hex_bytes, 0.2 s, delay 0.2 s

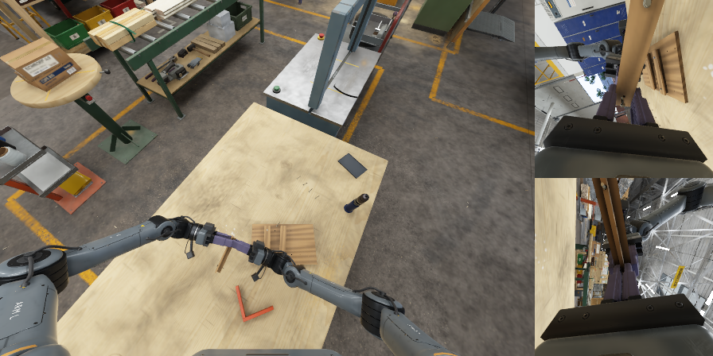R -133 768 78, -90 -24 35, 6 -89 -46, 6. L -152 763 85, 95 20 -22, -8 88 46, 28. Base. Head 0 64. Camera 930, 0 90 44, 100 0 0

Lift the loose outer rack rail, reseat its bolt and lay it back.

800800800800800800EDC800800800800800800FFF800800800800800
